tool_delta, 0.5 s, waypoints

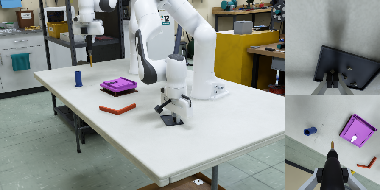R -326 252 1869, 0 100 0, 90 0 -43, 34. L 130 540 1307, -1 100 0, -49 0 87, 2. Camera 555, -1 31 95, 100 4 0

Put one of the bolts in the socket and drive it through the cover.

R510464504500500485490 L500500501500499501506
